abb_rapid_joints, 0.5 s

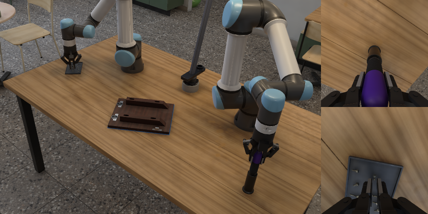R joints -60 1 140 142 90 64, 351 -658 800, 0 0 -100, 83 -55 0, 8. L joints -45 -1 116 114 90 -15, 469 640 946, 0 0 -100, -50 87 0, 32. Camera 1465 943 1866, -63 -50 -59, -64 77 4
T_ROB_R: MoveAbsJ [-60.0,1.3,140.5,141.6,90.1,63.5], vmax, fine, tool0;
T_ROB_R: g_MoveTo 7.6;
T_ROB_L: MoveAbsJ [-45.1,-1.4,115.7,114.2,89.9,-15.0], vmax, fine, tool0;
T_ROB_L: g_MoveTo 31.6;

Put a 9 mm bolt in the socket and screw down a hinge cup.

T_ROB_R: MoveAbsJ [-60.4,2.7,141.0,143.5,90.1,62.6], vmax, fine, tool0;
T_ROB_R: g_MoveTo 8.8;
T_ROB_L: MoveAbsJ [-45.1,-1.4,115.8,114.3,89.9,-15.0], vmax, fine, tool0;
T_ROB_L: g_MoveTo 21.3;
